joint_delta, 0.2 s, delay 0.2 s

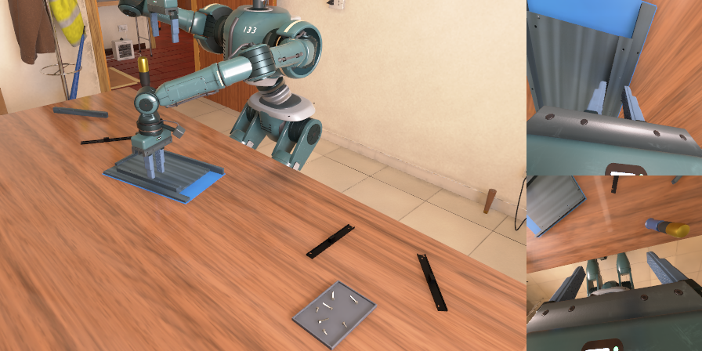R joints 109 35 -65 111 -59 115 -93, 328 -128 339, 0 0 -100, 0 -100 0, 110. L joints 98 23 -118 64 -72 71 144, 584 180 50, 1 0 -100, 95 30 1, 29. Torso joints 298. Base. Camera 1096 1151 647, -60 -62 -50, -73 69 2

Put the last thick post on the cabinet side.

R500501498502499498505500 L504501501501502505500500
